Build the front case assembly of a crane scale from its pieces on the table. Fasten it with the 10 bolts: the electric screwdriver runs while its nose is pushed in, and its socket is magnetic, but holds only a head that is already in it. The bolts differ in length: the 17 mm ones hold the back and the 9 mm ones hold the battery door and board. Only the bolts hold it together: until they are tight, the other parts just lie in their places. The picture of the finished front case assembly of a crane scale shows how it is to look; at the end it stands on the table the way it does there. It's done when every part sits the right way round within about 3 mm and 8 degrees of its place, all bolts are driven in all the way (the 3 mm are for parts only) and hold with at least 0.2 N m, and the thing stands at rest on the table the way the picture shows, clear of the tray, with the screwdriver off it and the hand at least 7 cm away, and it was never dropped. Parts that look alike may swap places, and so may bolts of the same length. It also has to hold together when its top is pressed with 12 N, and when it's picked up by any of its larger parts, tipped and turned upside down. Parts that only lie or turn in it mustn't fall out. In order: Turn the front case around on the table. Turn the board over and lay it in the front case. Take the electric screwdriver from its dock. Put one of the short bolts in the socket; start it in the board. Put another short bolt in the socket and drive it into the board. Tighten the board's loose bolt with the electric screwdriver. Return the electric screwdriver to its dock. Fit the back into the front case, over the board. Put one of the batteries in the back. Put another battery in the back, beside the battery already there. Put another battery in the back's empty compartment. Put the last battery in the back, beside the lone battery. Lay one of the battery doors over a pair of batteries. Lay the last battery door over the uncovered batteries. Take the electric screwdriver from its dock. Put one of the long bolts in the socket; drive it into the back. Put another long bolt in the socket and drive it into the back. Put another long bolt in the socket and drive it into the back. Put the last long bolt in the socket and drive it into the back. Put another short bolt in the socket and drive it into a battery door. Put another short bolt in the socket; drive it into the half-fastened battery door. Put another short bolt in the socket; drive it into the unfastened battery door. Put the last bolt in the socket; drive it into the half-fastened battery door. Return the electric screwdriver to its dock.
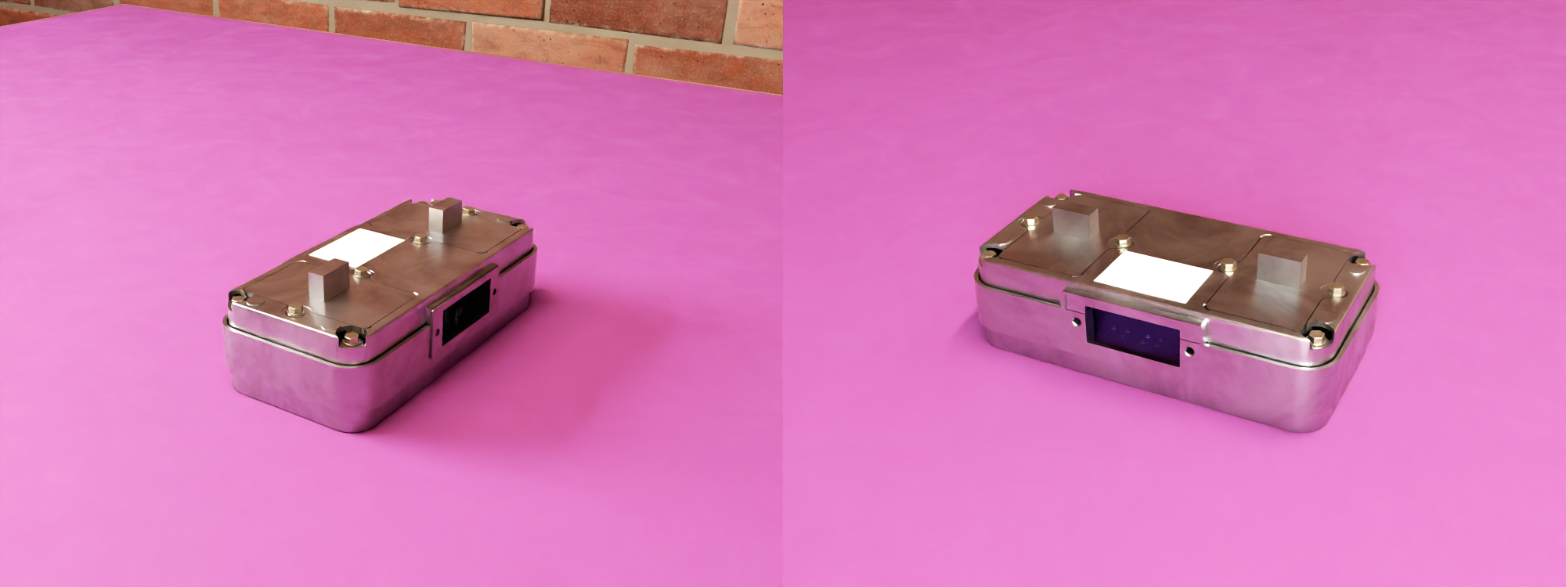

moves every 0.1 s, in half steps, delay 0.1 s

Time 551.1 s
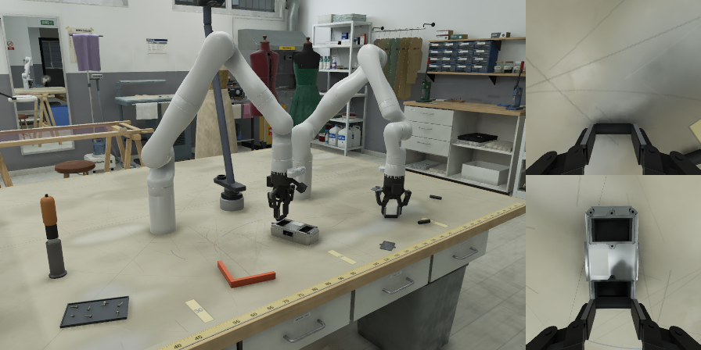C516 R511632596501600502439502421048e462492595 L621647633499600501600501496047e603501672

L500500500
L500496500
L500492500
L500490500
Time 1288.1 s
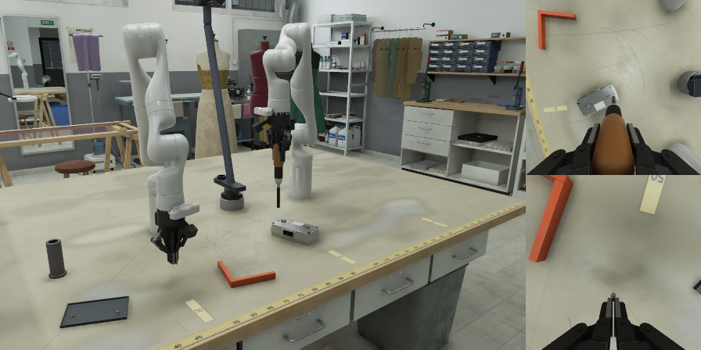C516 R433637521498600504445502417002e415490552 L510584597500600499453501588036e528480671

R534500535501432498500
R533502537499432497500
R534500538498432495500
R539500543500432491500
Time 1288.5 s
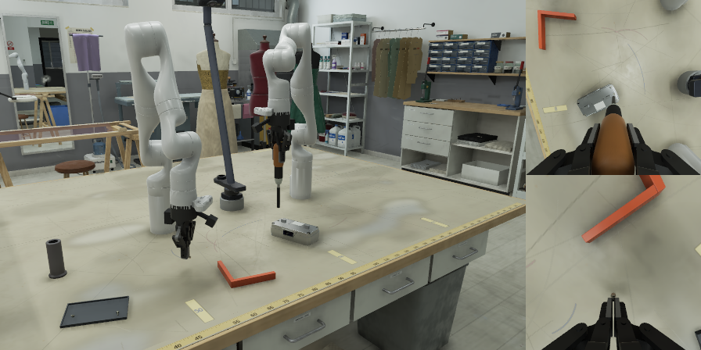C516 R440638529498600502494502400002e415489554 L510584597500600499453501588036e528480671

R541500546502434488500
R543502552505436482500
R545502553509440478500
R547502553513448475500
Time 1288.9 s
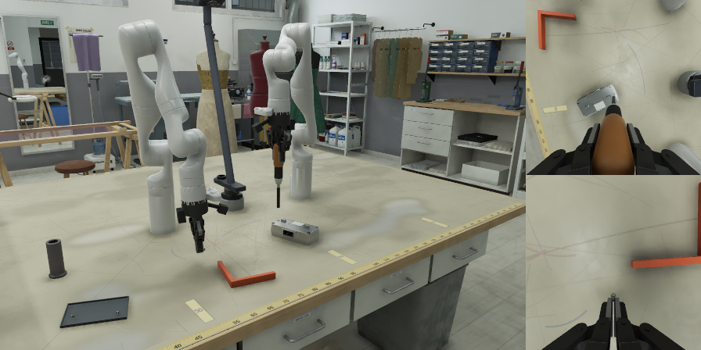C516 R450638539508600506542502409002e409490552 L510584597500600499453501588036e528480671

R548500552516454473500
R552502556525458470500 L494496495
R556502561532460465500 L484496487
R559502564538466461500 L472496481
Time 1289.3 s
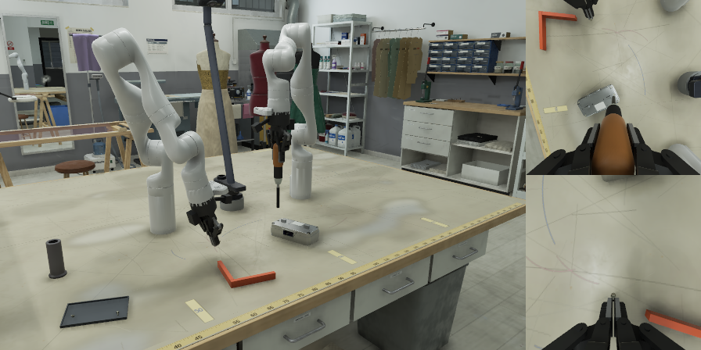C516 R462638551524594526570502428002e393502536 L508583596500600499453501588036e528481669

R559500564543476459500 L460494473
R558500562548484460500 L452492462
R554498562550490460500 L443494457
R551498558552496461500 L442494456499500502500
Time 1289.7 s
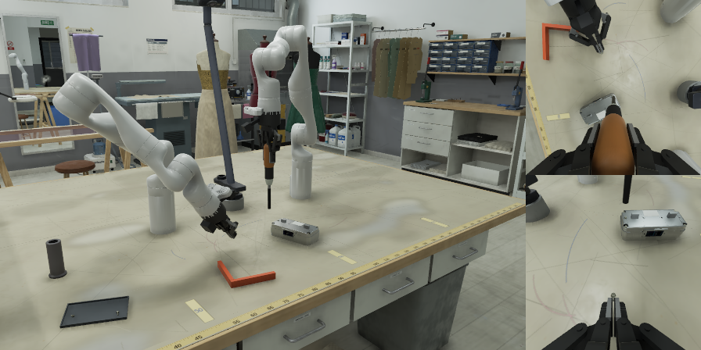C516 R474638564542570557580501440002e376536514 L498582589500600499453501588036e522484662

R550496555551500463500 L445498458
R548498552548500464500 L452502462
R537498542540500471500 L465510475
R526498529528502481500 L482514486
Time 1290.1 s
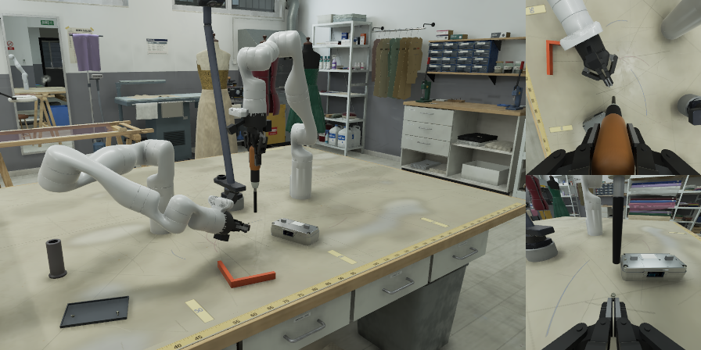C516 R484638575555535576581500441002e367579507 L488583581500600499453501589036e516489654

R515498515514502489500 L494512495497500501500
hold
hold
hold
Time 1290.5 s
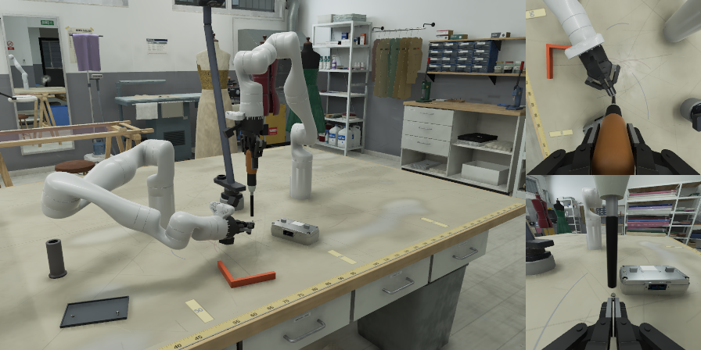C516 R486638577557527577580500441002e366587507 L487585580499600498453502589036e516490653

hold
hold
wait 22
L500498500500504500500
L503500499500516500500
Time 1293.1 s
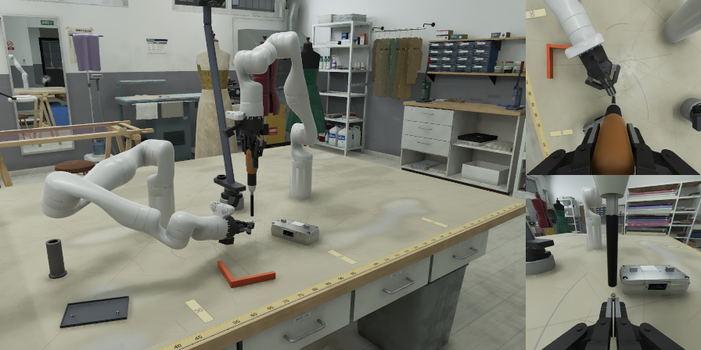C516 R486638577557528577581500441002e366587507 L487585580499600498454502589036e516490653

L503500499500528500500
L503500499500534500500
L500500500500534500500
L500500500500534500500
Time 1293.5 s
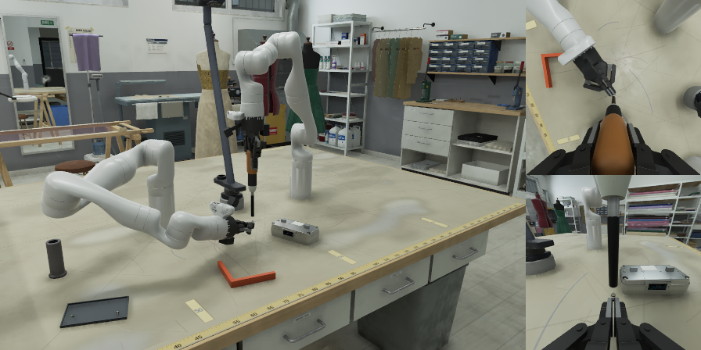C516 R486638577557528577581500441002e366587507 L487585580499600498470502595036e517490653

L500502500500534500500
L500502500500534500500
L501500498500534500500
L498500499500536500500
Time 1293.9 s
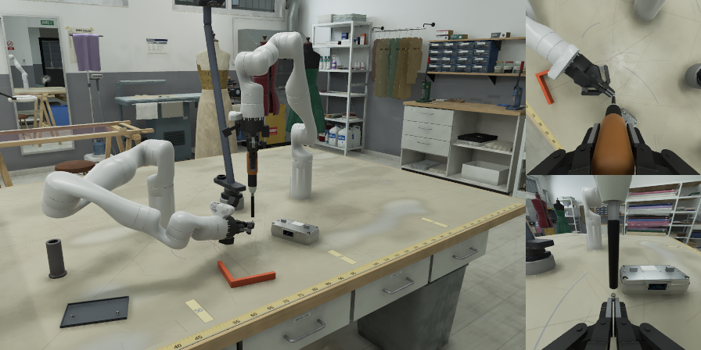C516 R486638577557528577581500441002e366587507 L487586580498600499499501600036e519490652

L500500500500534500500
L500500500500534500500
L501498498499534502500
L500500500499534502500
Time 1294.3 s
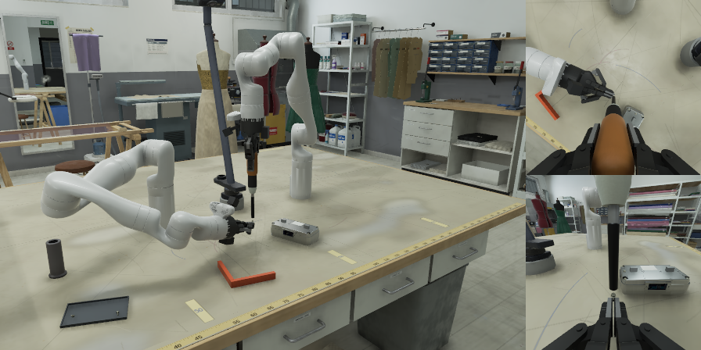C516 R486638577557528577581500441002e366587507 L487586580498600499525501597036e521490651

L502500501500534500500
L500500500500534500500
L500500500500532500500
L500500500500518500500
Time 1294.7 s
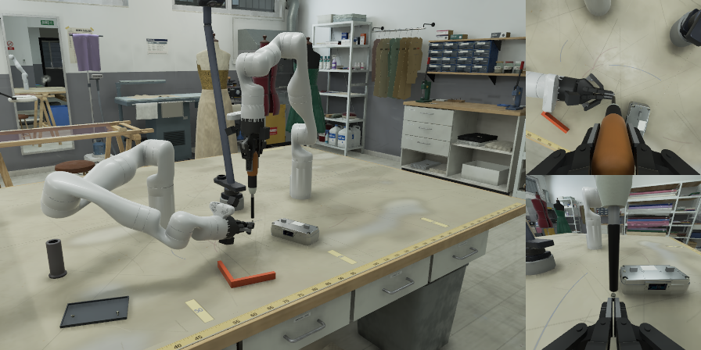C516 R486638577557528577581500441002e366587507 L487587580497600499549502587036e522490650

hold
hold
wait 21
L500500500
L498504499501500498500
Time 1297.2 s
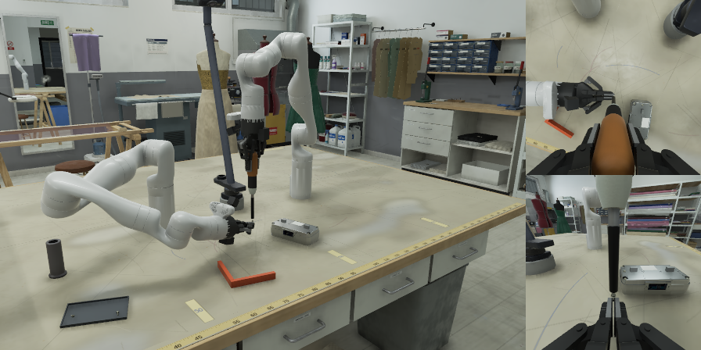C516 R486638577557528577581500441002e366587507 L487587580497600499553502585036e523490650

L496506498
L496506498
L500504500
L502504501
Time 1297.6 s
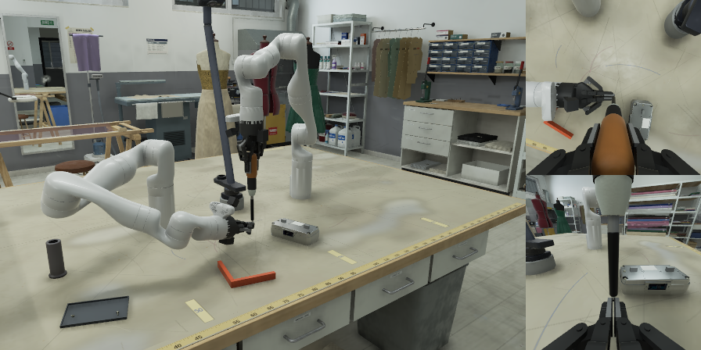C516 R486638577557528577581500441002e366587507 L486588580498600500553501585036e522491649

L500502500
hold
L500500500
hold
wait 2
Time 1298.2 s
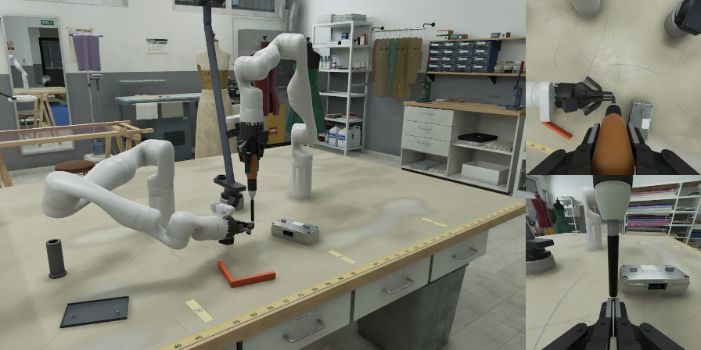C516 R486638577557528577581500441002e366587507 L487589580498600500553501585036e522491649

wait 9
R500498500
hold
L500498500500496500500
L500498500500482500500
L500500500500470500500
L500500500500464500500
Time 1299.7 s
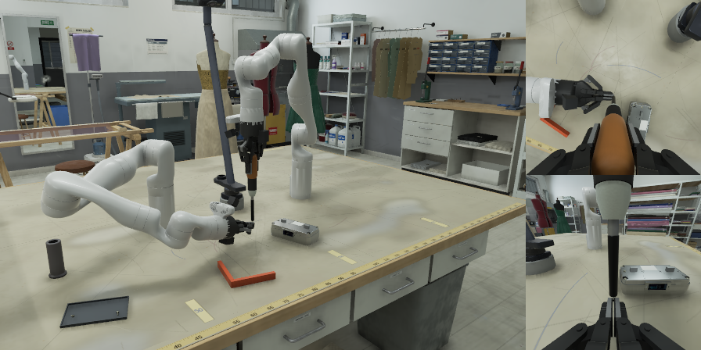C516 R486638577557528577581500441002e366587507 L487589580498600500542501591036e521491649

L500500500498464499500
L499500502498464499500
L500500500500464500500
L503500499500464500500
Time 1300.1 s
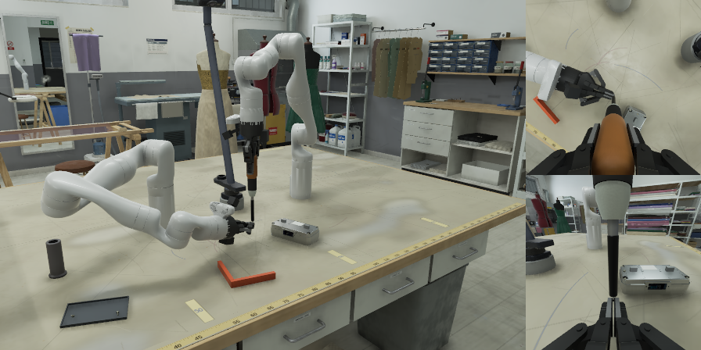C516 R486638577557528577581500441002e366587507 L487589580499600499516501599036e519490650

L500500500500464500500
L500498500500464500500
L500498500500464500500
L500500500500464500500
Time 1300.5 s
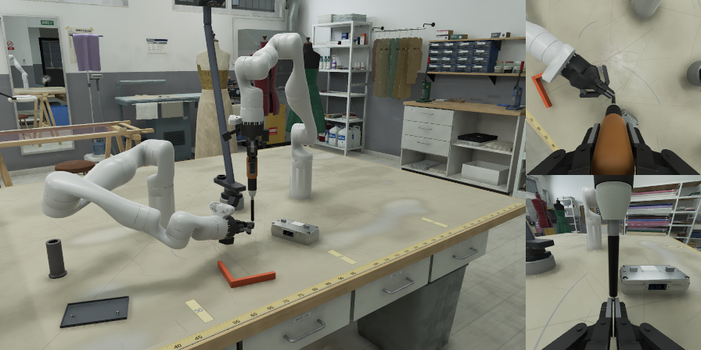C516 R486638577557528577581500441002e366587507 L487589580499600499489501599036e518490651

L500498500500464500500
L500496500500464500500
L500498500500464500500
L500498500500464500500
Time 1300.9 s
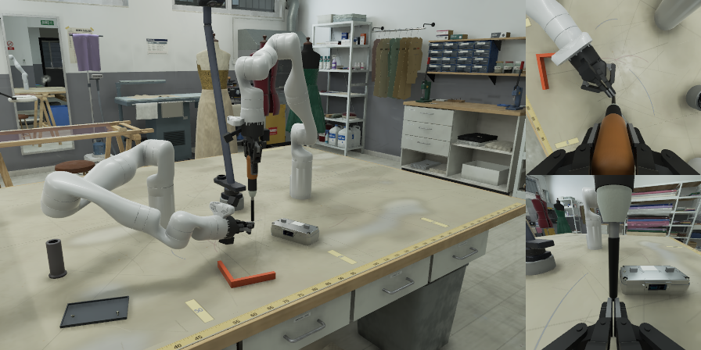C516 R486638577557528577581500441002e366587507 L488589580499600499462501593036e516490652

L500498500500464500500
L500498500500476500500
L500496500500498500500
L500498500500512500500
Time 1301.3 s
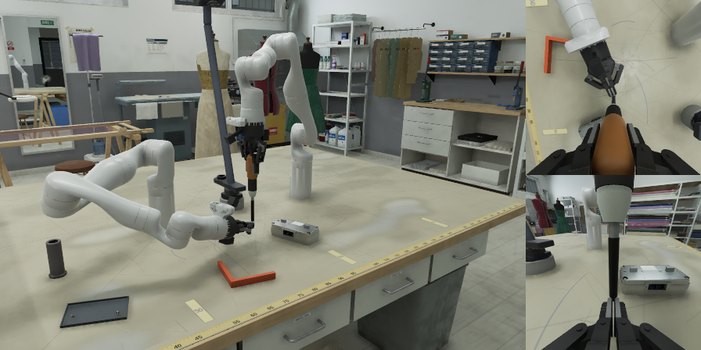C516 R486638577557528578581500441002e366587507 L488589580499600498447501585036e515491652

hold
hold
hold
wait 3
Le491500504
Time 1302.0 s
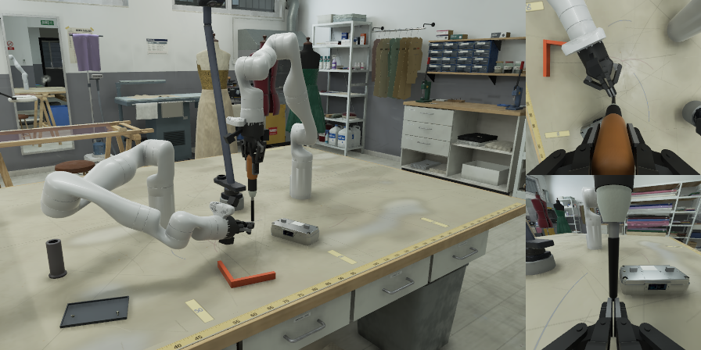C516 R486638577557528577581500441002e366587507 L488589580499600498451501587036e515490652

hold
hold
hold
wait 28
R500502500500500500514
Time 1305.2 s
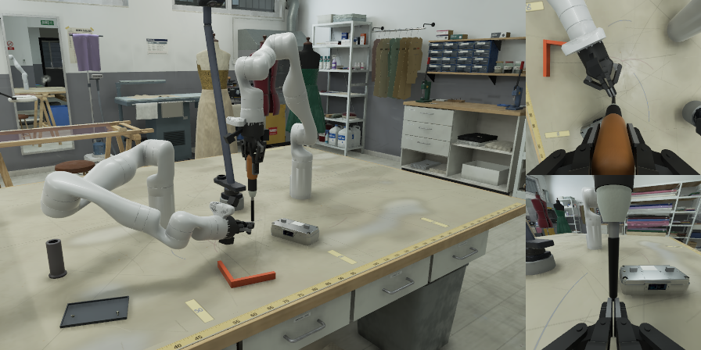C516 R486638577557528577581500441002e366587507 L488589580499600498451501587036e514491653

R500502500500500500503
hold
hold
hold
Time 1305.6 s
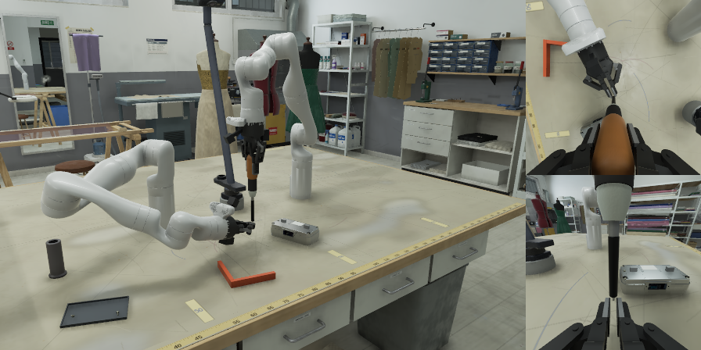C516 R486638577557528577581500441008e366587507 L488589580499600499451501587036e514491653

hold
hold
hold
hold
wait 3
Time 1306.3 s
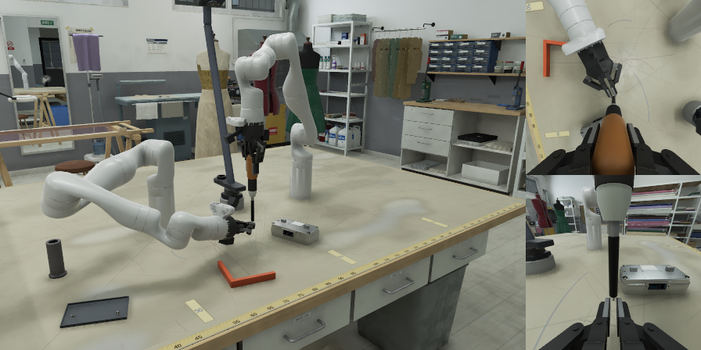C516 R486638577557528577581500441008e366587507 L488589580499600499451501587036e514491653

hold
hold
hold
hold
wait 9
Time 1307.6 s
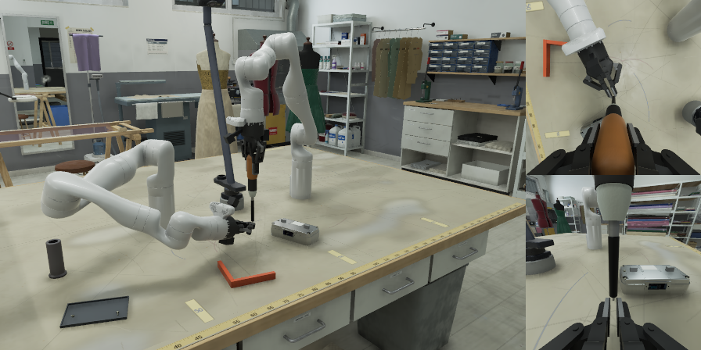C516 R486638577557528577581500441008e366587507 L488589580499600499451501587036e514491653

hold
hold
hold
hold
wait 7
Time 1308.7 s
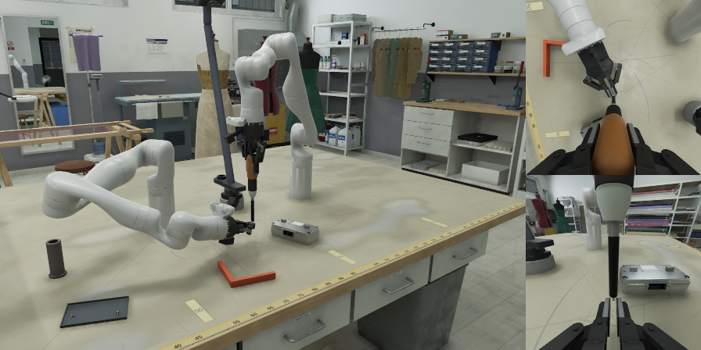C516 R486638577557528577581500441008e366587507 L488589580499600499451501587036e514491653

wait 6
L503498504
L508496511
L519494519
L536492526
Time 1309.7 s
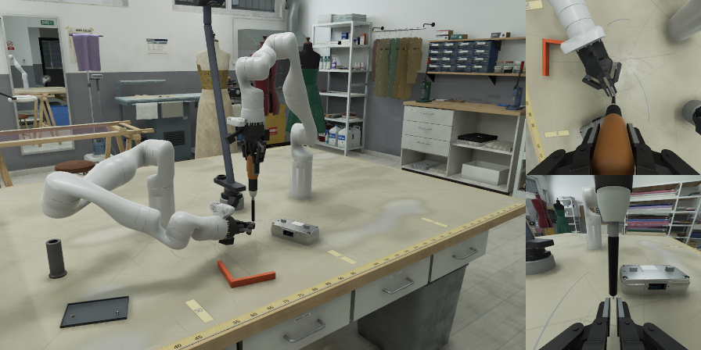C516 R486638577557528577581500441008e366587507 L489589582499600498451501587036e515489655

L553496528498502499500
L570496525
R504500500 L579496521500502500500
R514496498496500503500 L585496519
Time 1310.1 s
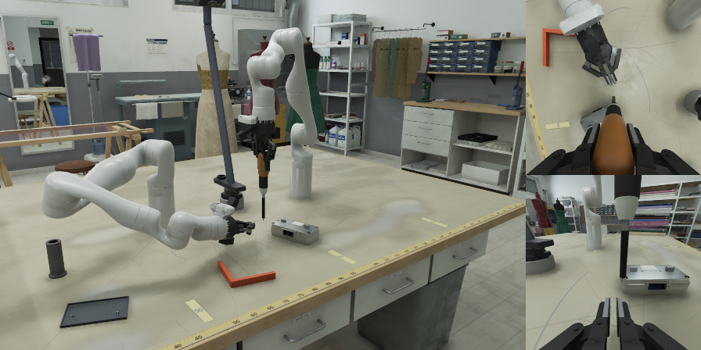C516 R486638577557528577580500441008e366587507 L501589587499600497452502588036e522484662

R529492497493500505500 L578498518502502501500
R544486493489500508500 L567502514
R559482490488500510500 L551508511501502498500
R574480489485500512500 L526514507
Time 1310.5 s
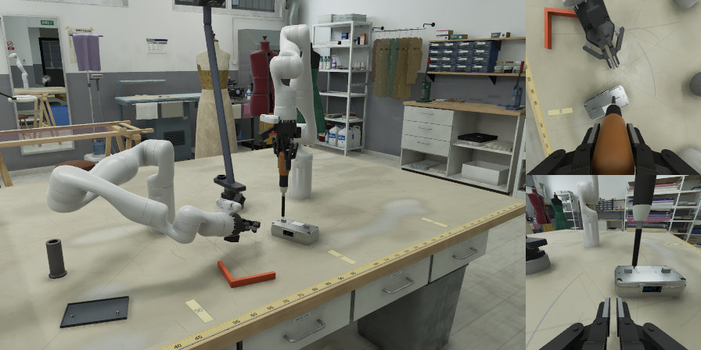C516 R493636576555535576581501441008e378577503 L517589590498600498453501588036e528482665

R581482495481500515500 L510516503
R584486507479500514500 L502510501
R577496517480500512500
R563504526483500511500
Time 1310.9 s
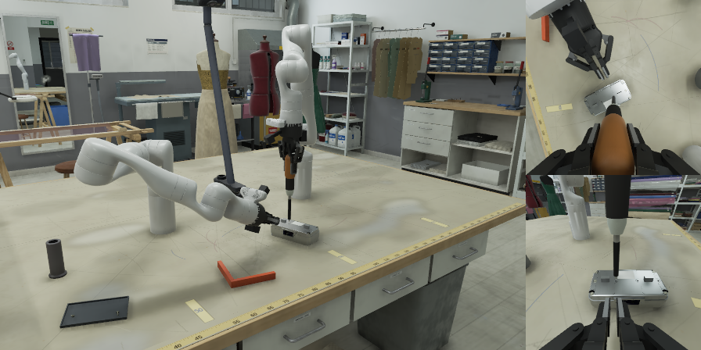C516 R510633576550550570581501441008e403557502 L519592591499600498454501589036e528482664

R548512525488502510500
R530516520493502505500
R514518512
R504510505
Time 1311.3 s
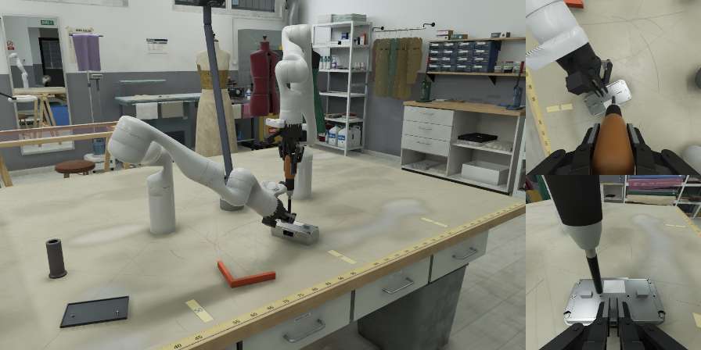C516 R519635581547558566581501441008e417551504 L519592591499600498454501589036e528482664

R499504502
hold
hold
R500500500
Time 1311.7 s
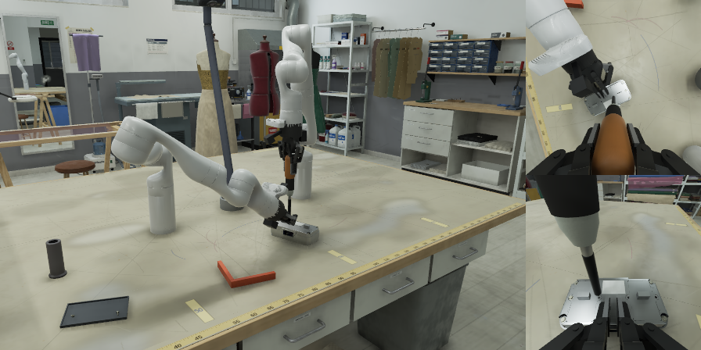C516 R520636581548558566580501441008e417551504 L519592591499600498454501589036e528482664

hold
hold
hold
hold
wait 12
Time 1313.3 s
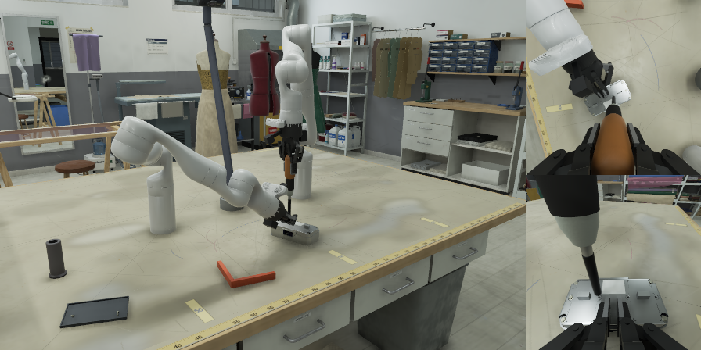C516 R520636581548558566580501441008e417551504 L519592591499600498454501589036e528482664

hold
hold
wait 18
L500502500
L500504500
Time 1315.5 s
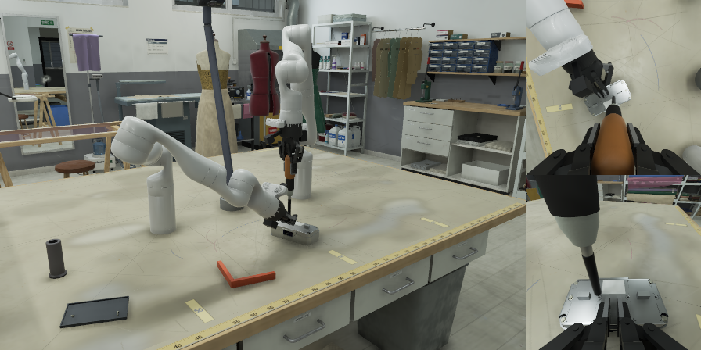C516 R520636581548558566580501441008e417551504 L519592591499600498454502589036e528482664

L500504500
hold
hold
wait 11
L498498499501500498500
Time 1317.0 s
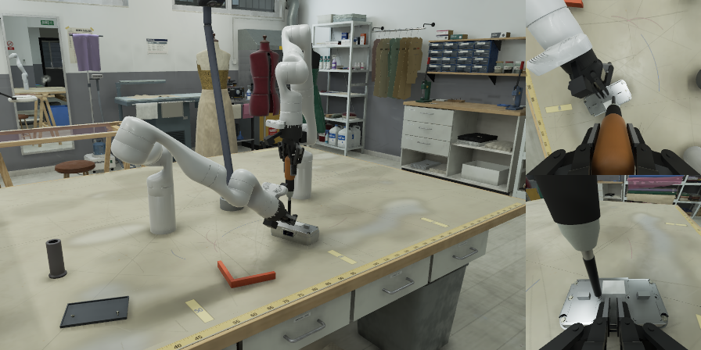C516 R520636581548558566580501441008e417551504 L519593591499600498454501589036e528483664

L496500498
L496504498
L500504500
L500504500
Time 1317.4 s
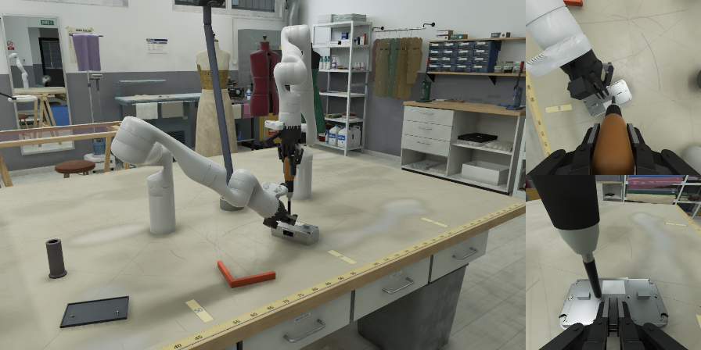C516 R520636581548558566580501441008e417551504 L519594591500600499454501589036e527483663

L500502500
L500500500
hold
hold
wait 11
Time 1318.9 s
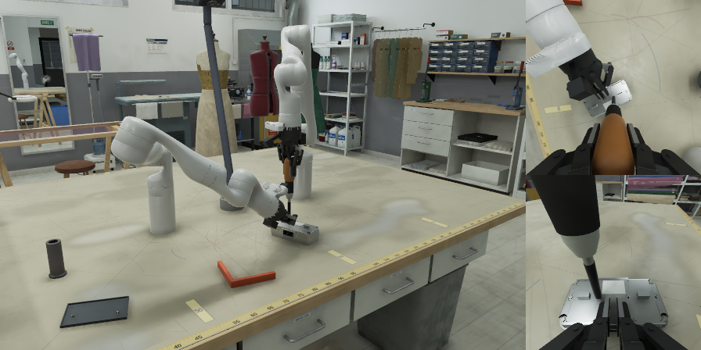C516 R520636581548558566580501441008e417551504 L519595591500600498454501589036e527483663

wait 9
R500502500
R500506500 L500500500
R500508500
R500506500 L500502500
R500508500
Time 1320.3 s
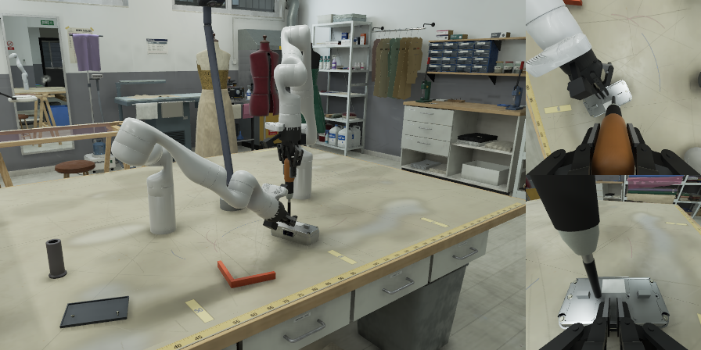C516 R520637581548558566580501441008e417552504 L519595591500600498454501589036e527483663

R500510500 L500500500
R500510500 L500502500
R500514500 L500508500
L500512500
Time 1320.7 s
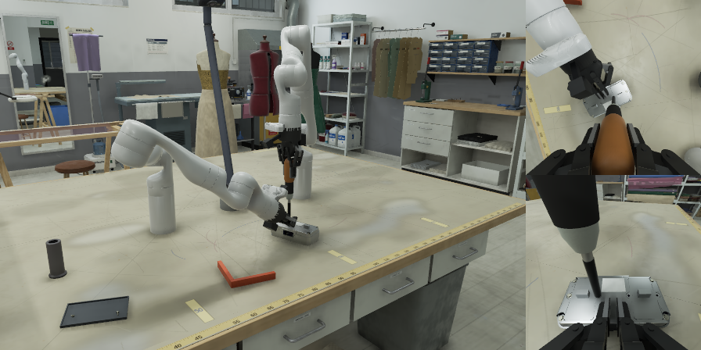C516 R520638581548558566580501441008e417553504 L519595591500600499454501589036e527483663

L500518500
L500516500
L500514500
hold
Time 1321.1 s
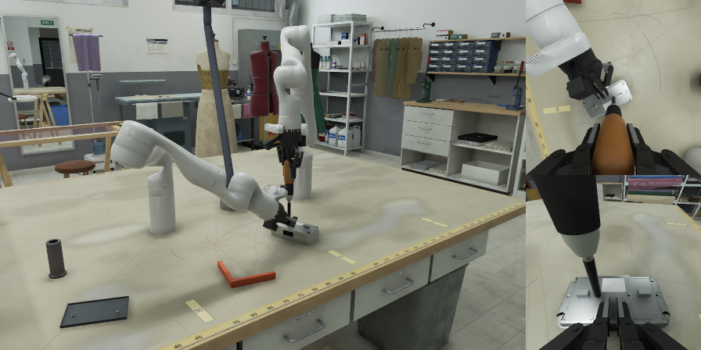C516 R520638581548557566581501441008e416553503 L519596590500600499454501589036e527484662

hold
hold
hold
hold
